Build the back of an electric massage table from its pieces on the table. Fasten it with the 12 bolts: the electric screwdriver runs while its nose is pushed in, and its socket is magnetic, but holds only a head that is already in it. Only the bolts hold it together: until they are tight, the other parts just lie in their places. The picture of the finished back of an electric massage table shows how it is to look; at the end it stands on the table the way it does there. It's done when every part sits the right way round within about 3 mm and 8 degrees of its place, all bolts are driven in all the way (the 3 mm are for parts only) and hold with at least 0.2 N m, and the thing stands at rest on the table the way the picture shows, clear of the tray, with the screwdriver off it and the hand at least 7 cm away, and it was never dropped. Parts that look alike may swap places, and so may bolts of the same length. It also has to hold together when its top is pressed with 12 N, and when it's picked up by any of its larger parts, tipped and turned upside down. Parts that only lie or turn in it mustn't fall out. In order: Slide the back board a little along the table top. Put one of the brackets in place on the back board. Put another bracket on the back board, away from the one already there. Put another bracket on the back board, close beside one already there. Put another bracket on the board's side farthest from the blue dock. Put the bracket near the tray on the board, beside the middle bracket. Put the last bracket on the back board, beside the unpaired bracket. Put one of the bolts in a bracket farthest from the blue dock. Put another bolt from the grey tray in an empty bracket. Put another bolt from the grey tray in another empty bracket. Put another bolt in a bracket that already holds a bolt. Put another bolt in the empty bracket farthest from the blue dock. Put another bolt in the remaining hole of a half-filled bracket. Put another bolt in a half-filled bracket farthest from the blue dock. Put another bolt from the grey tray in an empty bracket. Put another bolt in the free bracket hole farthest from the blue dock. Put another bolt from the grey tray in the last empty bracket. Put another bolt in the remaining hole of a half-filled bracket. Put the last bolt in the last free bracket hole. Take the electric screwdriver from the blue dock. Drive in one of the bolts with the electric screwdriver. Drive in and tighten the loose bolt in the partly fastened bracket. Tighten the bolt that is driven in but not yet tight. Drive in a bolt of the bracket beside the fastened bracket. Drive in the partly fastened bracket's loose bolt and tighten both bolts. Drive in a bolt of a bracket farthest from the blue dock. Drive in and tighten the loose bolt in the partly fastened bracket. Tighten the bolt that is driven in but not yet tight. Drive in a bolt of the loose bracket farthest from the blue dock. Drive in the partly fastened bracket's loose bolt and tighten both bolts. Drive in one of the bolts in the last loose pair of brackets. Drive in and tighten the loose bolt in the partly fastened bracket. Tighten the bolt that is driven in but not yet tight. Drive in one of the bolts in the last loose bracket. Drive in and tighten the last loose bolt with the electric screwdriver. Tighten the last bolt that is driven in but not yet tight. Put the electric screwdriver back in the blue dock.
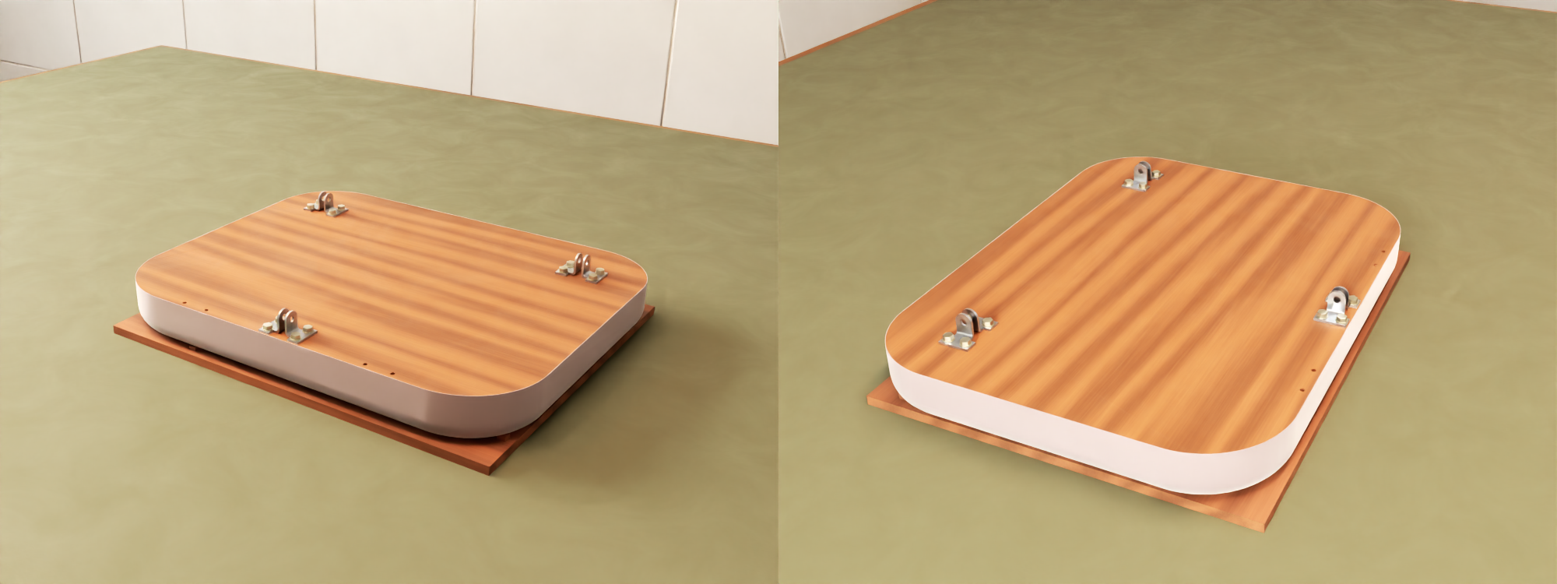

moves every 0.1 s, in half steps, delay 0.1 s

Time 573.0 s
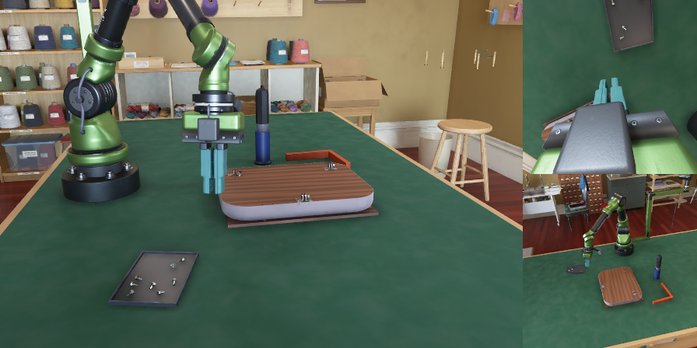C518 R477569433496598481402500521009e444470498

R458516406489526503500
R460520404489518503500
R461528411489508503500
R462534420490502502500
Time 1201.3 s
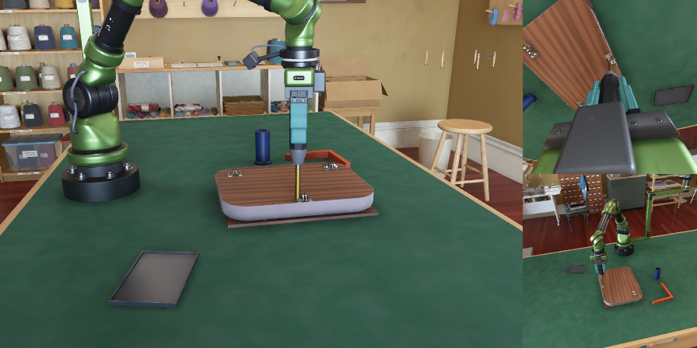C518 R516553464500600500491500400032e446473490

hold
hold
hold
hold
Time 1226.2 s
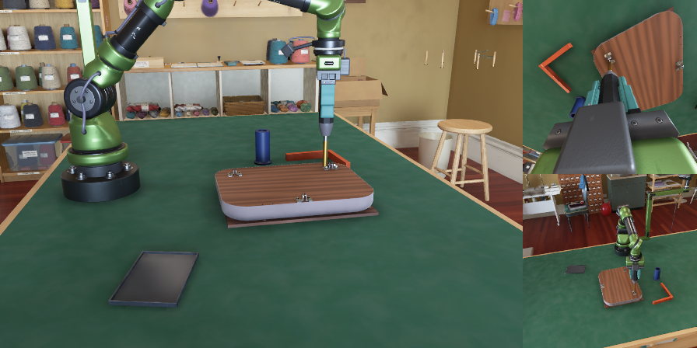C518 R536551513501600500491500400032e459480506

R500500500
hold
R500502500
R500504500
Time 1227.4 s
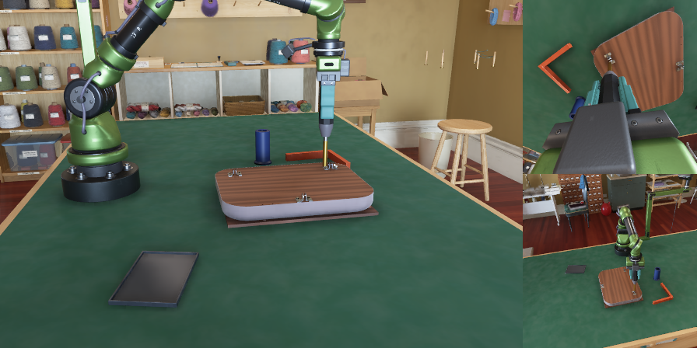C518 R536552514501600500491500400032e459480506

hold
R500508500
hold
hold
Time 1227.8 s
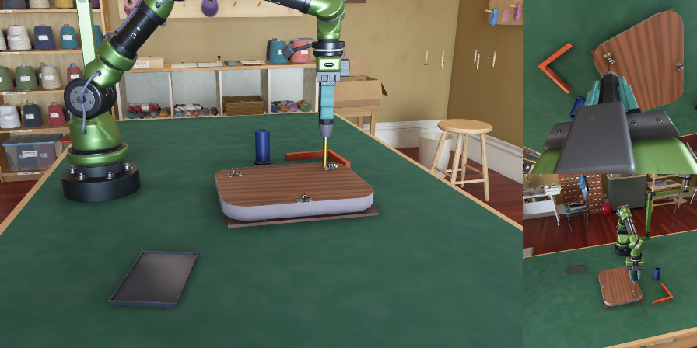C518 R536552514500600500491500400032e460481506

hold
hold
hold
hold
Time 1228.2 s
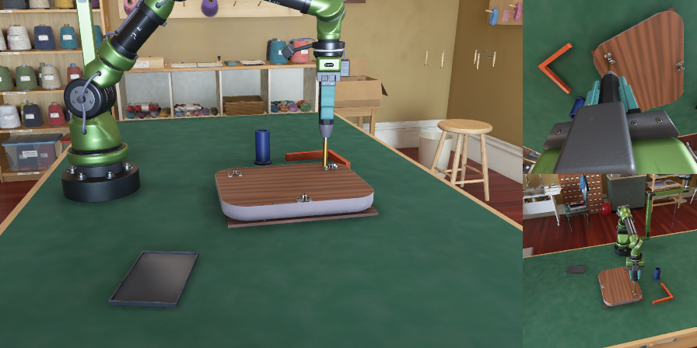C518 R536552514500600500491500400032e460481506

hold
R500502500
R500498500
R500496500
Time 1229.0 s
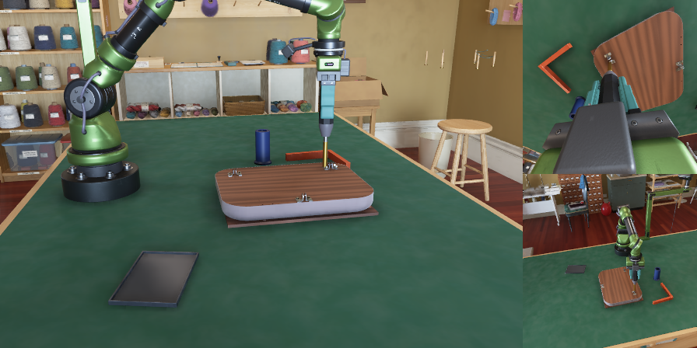C518 R536552514500600500491500400032e460481506

hold
hold
hold
hold
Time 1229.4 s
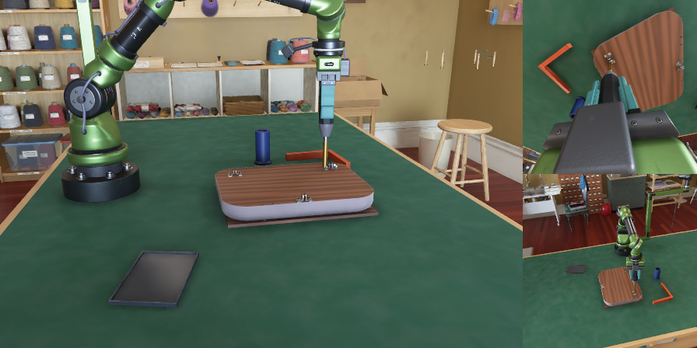C518 R536552514500600500491500400032e460481506

hold
hold
hold
hold
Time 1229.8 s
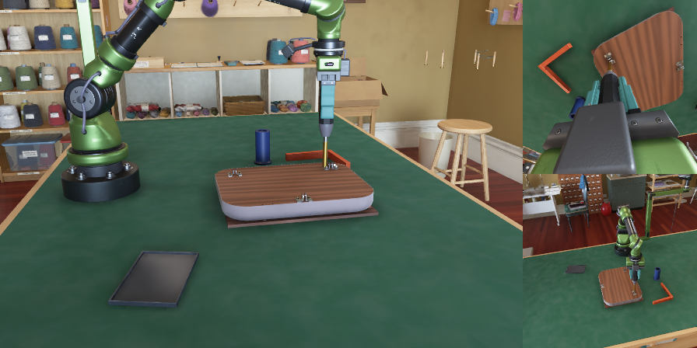C518 R536552514500600500491500400032e460481506

hold
hold
hold
hold
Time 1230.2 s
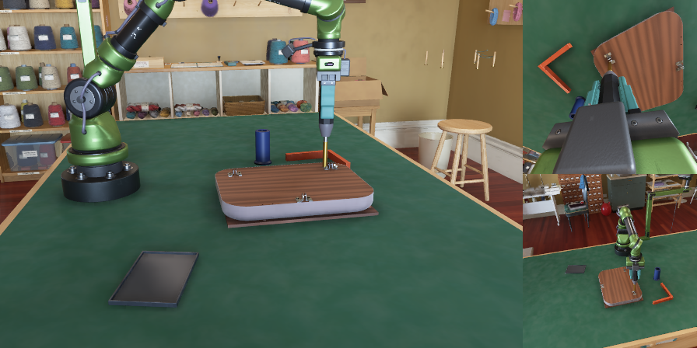C518 R536552514500600500491500400032e460481506

hold
hold
hold
hold
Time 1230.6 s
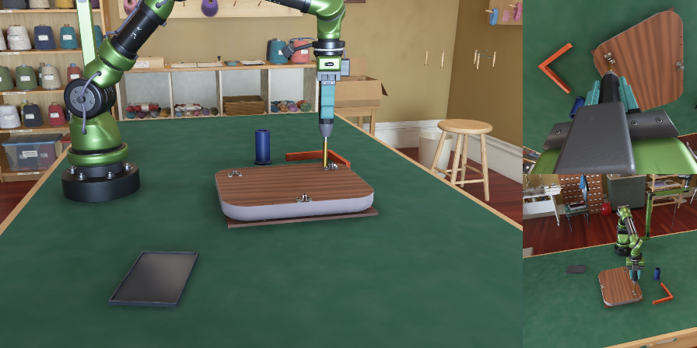C518 R536552514500600500491500400032e460481506

hold
hold
R500494500
R500492500
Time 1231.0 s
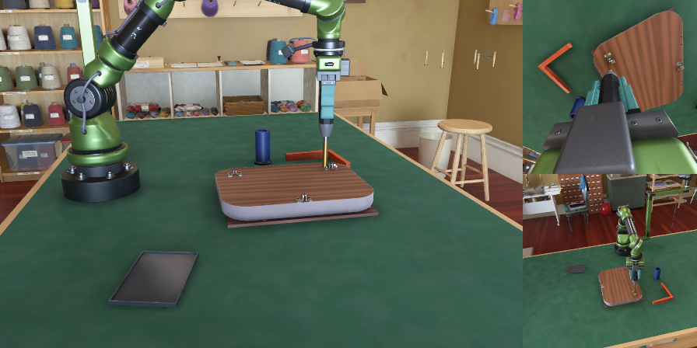C518 R536552514500600500491500400032e460481506

R501488501
R501488501
R500494500
R500496494
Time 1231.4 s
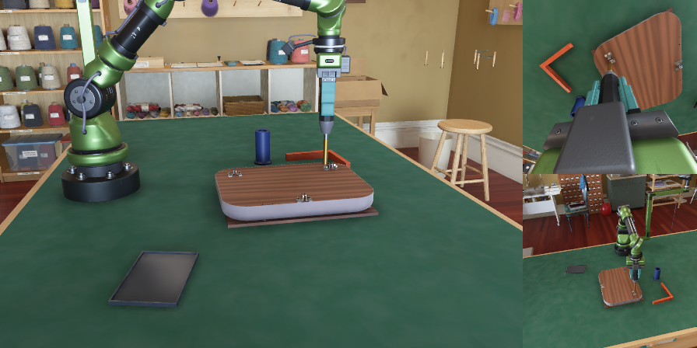C518 R536550514500600500491500400032e459480507

R502498491
R505498488
R504500490
R502498491
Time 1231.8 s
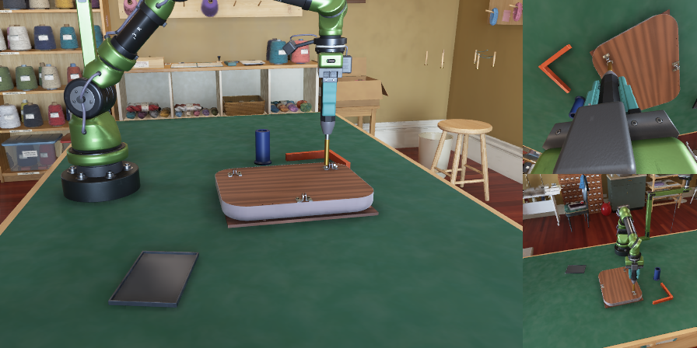C518 R537550512500600500491500400032e460481506

R501496496
R500496497
R500498500
R499500501
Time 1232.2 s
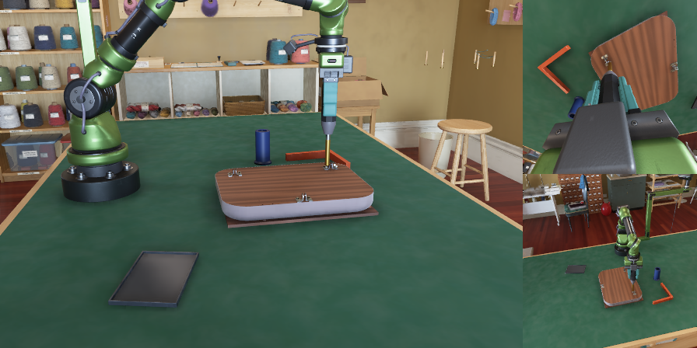C518 R537550511500600500491500400032e460481506

R499502501
hold
R500500500
R500500500
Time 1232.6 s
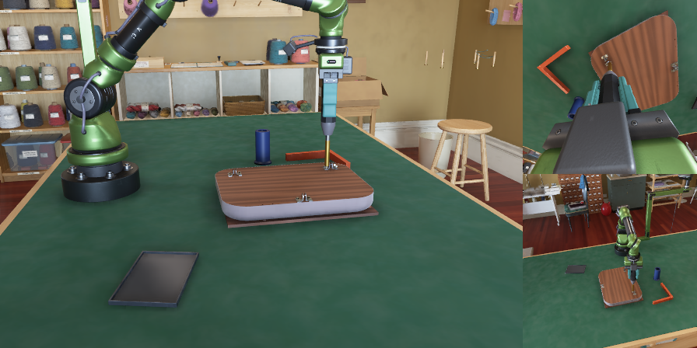C518 R537550511500600500491500400032e460481506

R500502500
hold
hold
R500502500
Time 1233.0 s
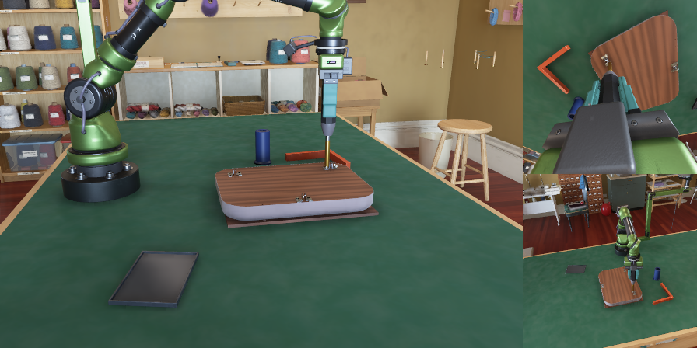C518 R537551511500600500491500400032e460481506

hold
hold
hold
hold
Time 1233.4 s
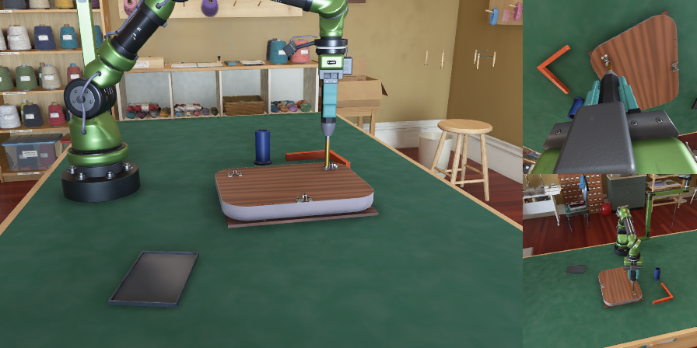C518 R537551511500600500491500400032e460481506

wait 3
R500500500
R501496499
R501494499
R500492500
hold
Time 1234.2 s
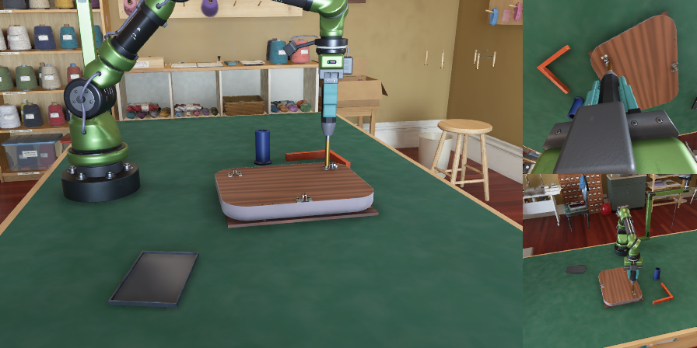C518 R537550511500600500491500400032e460481506

hold
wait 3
R501496501
R501498501
R500502500
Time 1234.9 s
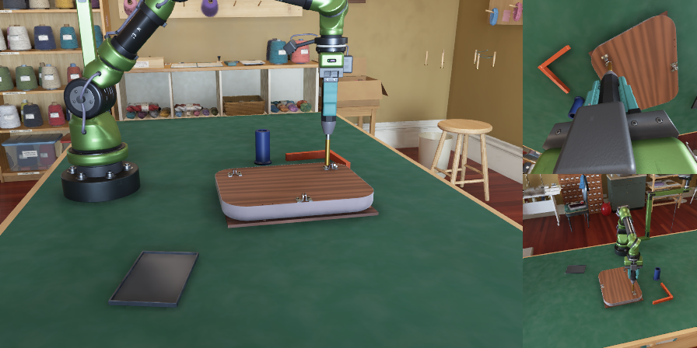C518 R537550511500600500491500400032e460481506

hold
R500500500
hold
R500500500
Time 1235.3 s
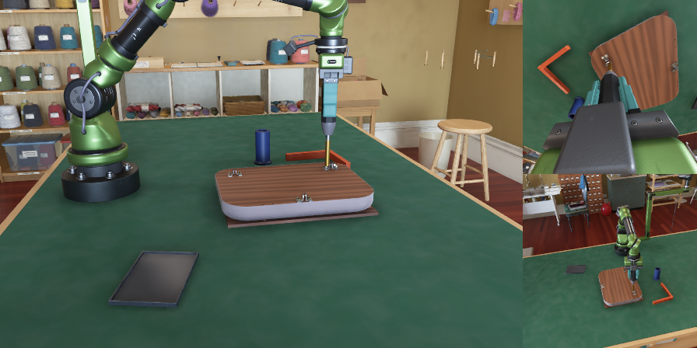C518 R537550511500600500491500400032e460481506

R500500500
R500500500
R500500500
R500502500
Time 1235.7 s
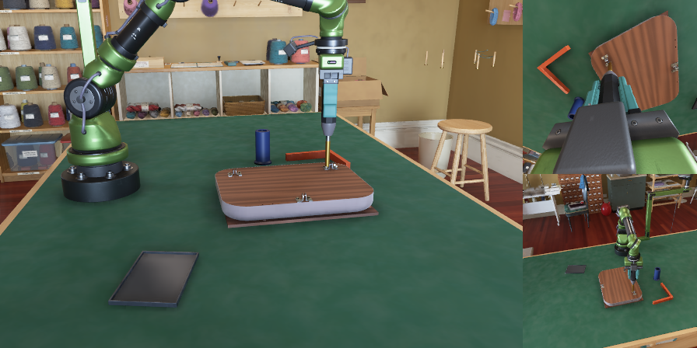C518 R537551511500600500491500400032e460481506

hold
hold
hold
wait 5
R499502499
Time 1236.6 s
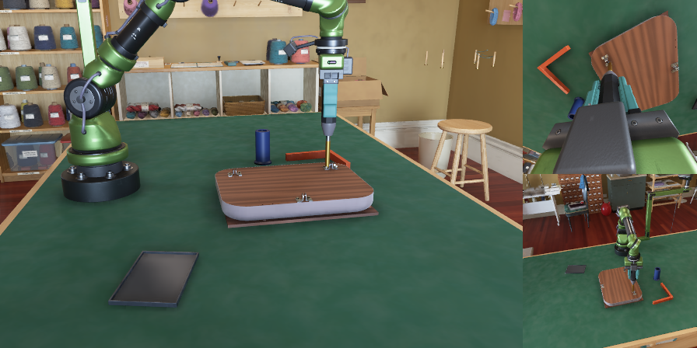C518 R537551511500600500491500400032e460481506

R497502497
R496500499
R496500499
R497500497
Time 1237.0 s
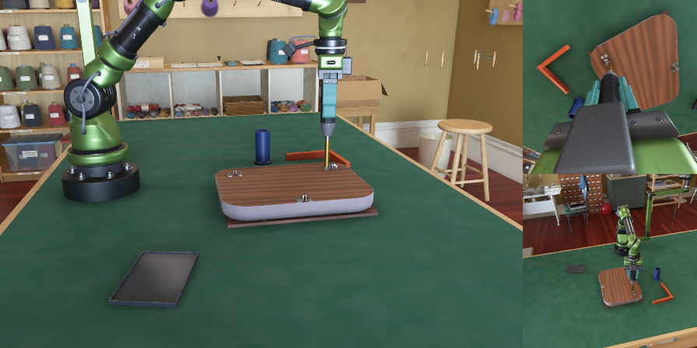C518 R536551511501600500491500400032e459480505

hold
hold
R500500500
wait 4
R500502500
hold
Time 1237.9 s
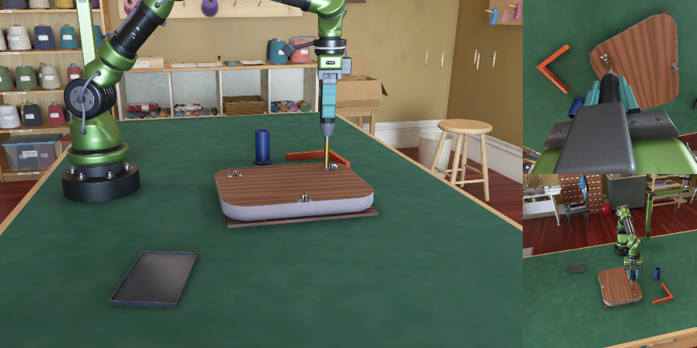C518 R536551511501600500491500400032e459480505

hold
hold
hold
hold
R500500500
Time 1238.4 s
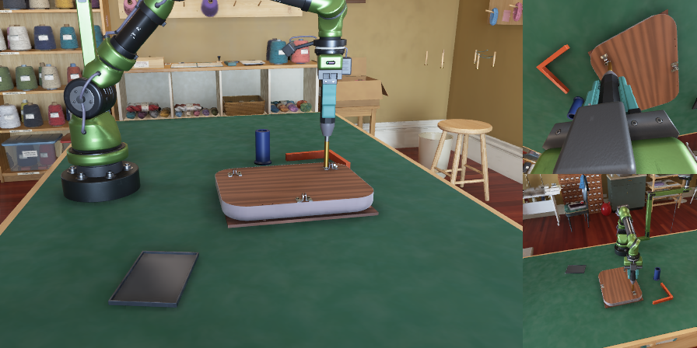C518 R536551511500600500491500400032e459481505

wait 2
R500502500
R501502501
hold
R501506501
R500508500
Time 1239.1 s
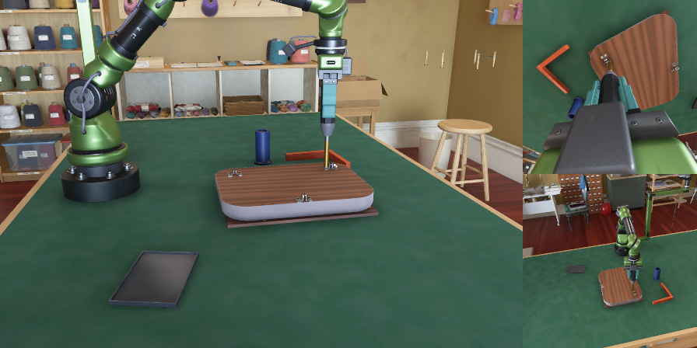C518 R536551511500600500491500400032e460481506

R500508500
R500508500
R501506499
R500500500
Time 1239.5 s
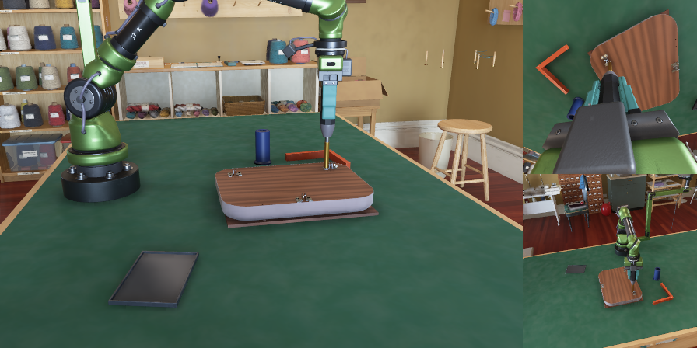C518 R537552511500600500491500400032e460481505

R500498500
R500496500
hold
hold
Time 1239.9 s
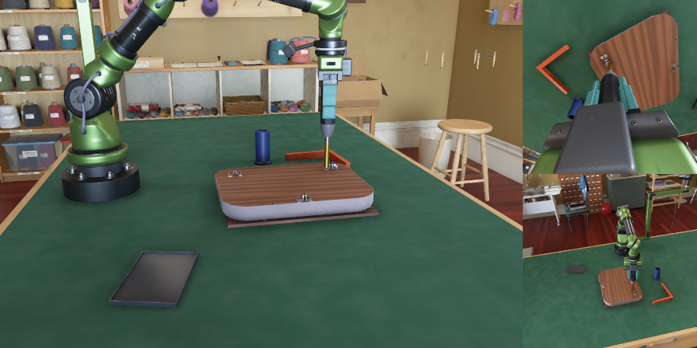C518 R537551511500600500491500400032e460481505

hold
hold
hold
hold
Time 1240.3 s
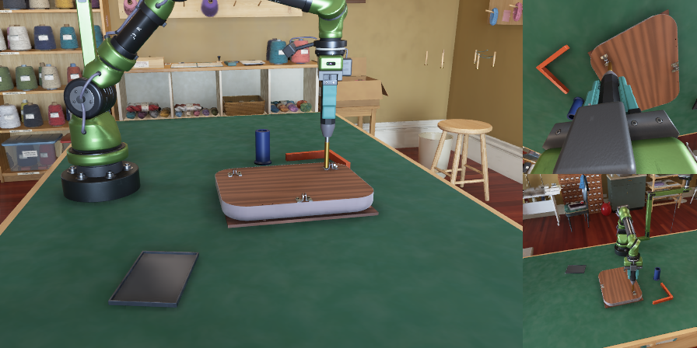C518 R537551511500600500491500400032e460481505

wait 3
R500498500
R500500500
R500502500
R500504500
R500506500
R500508500
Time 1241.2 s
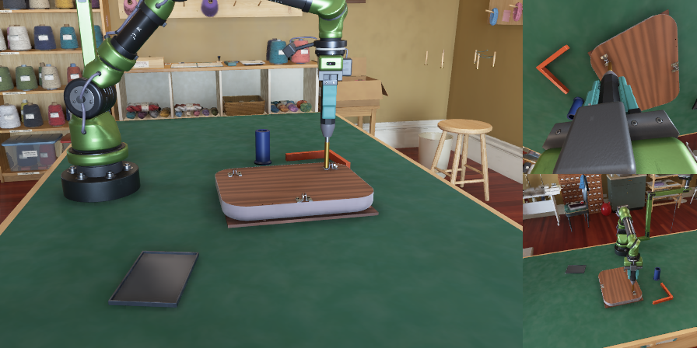C518 R537551511500600500491500400032e460481505

R500510500
hold
R500508500
R500508500
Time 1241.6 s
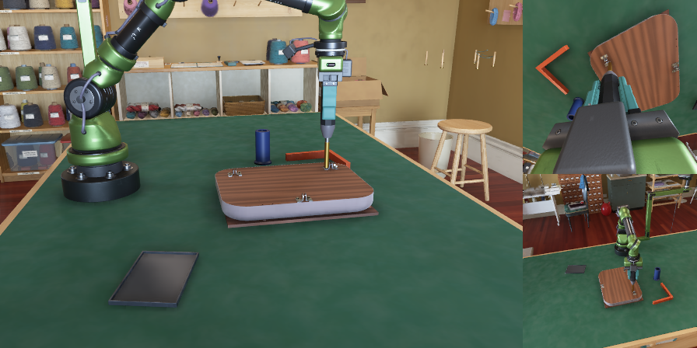C518 R537552511500600500491500400032e460481505

hold
hold
R500508500
hold
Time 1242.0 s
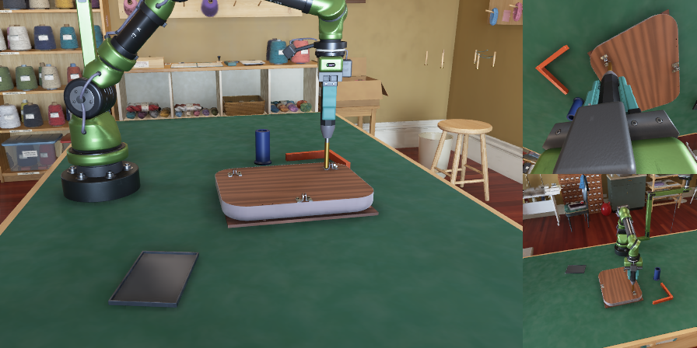C518 R537552511500600500491500400032e460481505

hold
R500508500
hold
R501510501
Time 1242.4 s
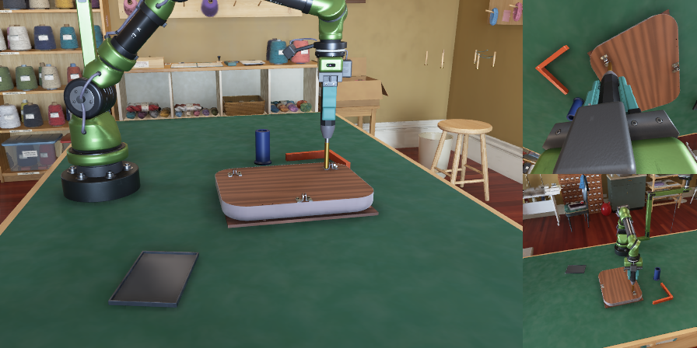C518 R537552511500600500491500400032e460481505

hold
R500508500
hold
hold
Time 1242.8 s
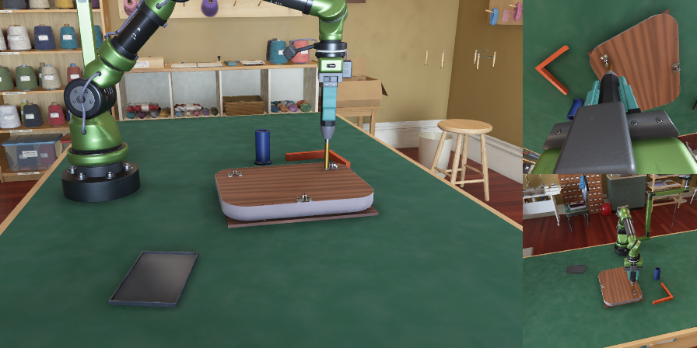C518 R537552511500600500491500400032e460481506

hold
hold
hold
hold
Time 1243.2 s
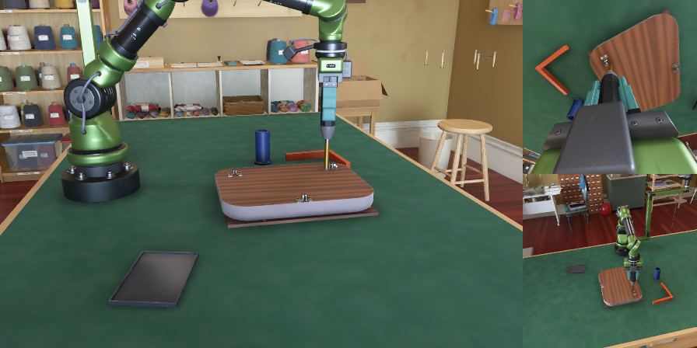C518 R537552511500600500491500400032e460481506

hold
hold
hold
hold
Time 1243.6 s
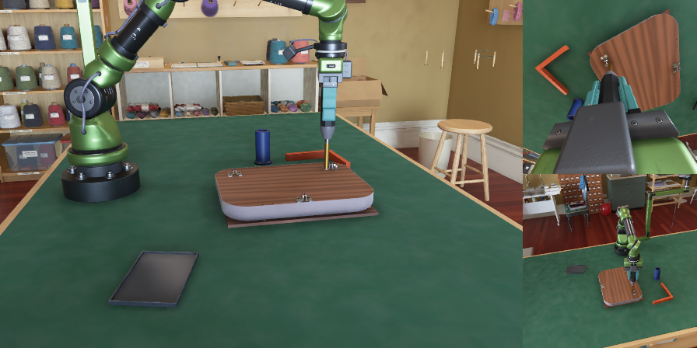C518 R537552511500600500491500400032e460481505

hold
hold
hold
hold
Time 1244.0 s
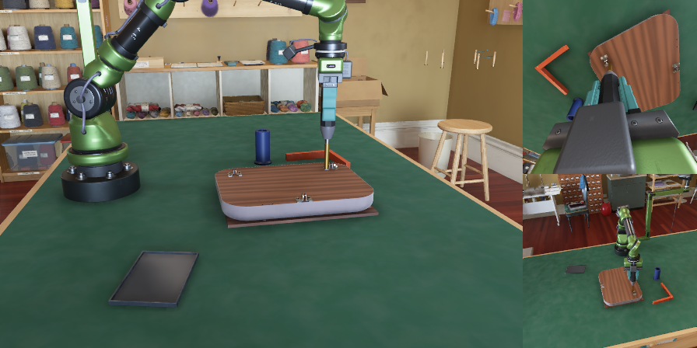C518 R537552511500600500491500400032e460481505

hold
hold
hold
hold
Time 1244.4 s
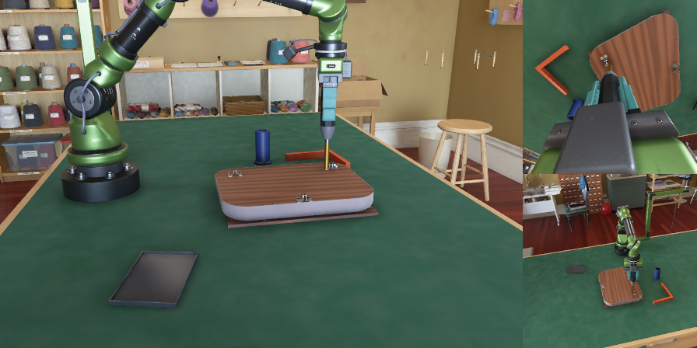C518 R537552511500600500491500400032e460481505

hold
hold
hold
R500502500
R500500500
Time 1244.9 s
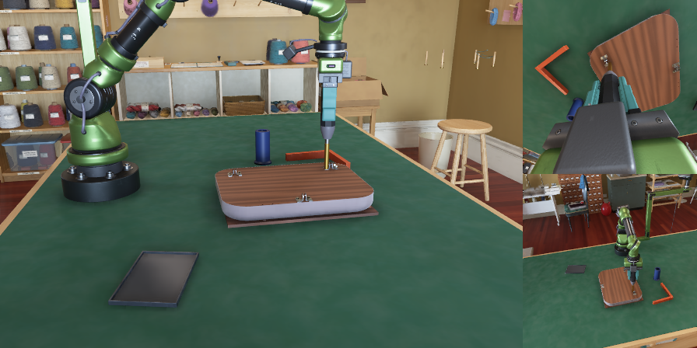C518 R537552511500600500491500400032e460481505

R500500500
R500500500
hold
hold
hold
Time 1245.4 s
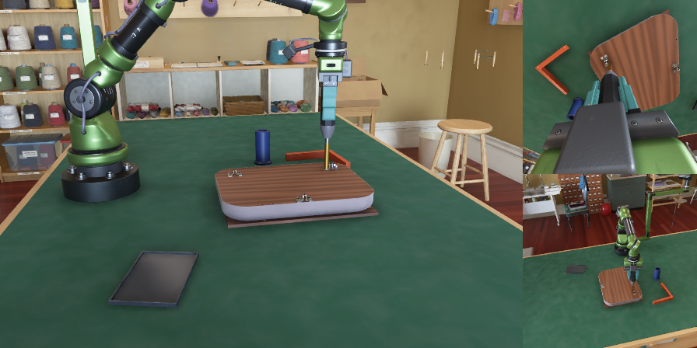C518 R537552511500600500491500400032e460481505

hold
hold
hold
hold
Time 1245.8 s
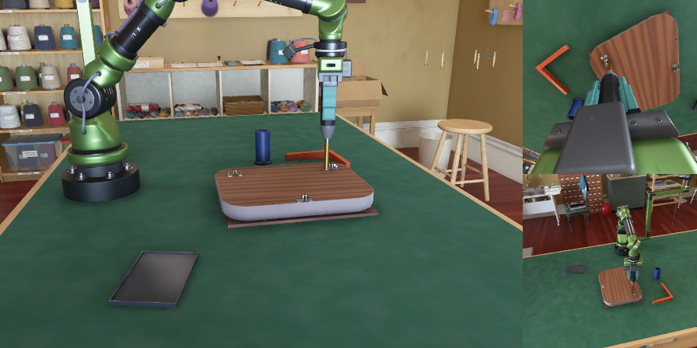C518 R537552511500600500491500400032e460481505

hold
R500498500
R500496500
R501492501
